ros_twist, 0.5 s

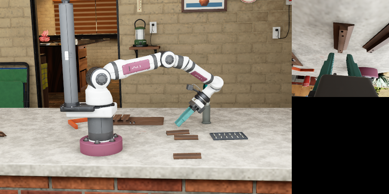R 241 -302 51, -16 69 -70, -97 -23 0, 26. Camera -1460 -347 487, 98 11 -18, 11 -99 -2

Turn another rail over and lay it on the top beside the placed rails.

twist: {linear: {x: -0.002, y: 0.000, z: -0.006}, angular: {x: 0.00, y: 0.00, z: 0.00}}
gripper: {position: 0.026}
